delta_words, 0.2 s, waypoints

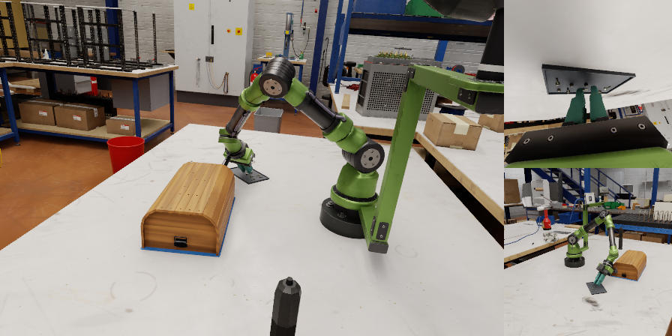R 11 462 1150, 30 73 61, -90 0 44, 13. Camera 493, 2 37 93, 100 -7 0

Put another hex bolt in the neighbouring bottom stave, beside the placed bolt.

R right 1 down 8
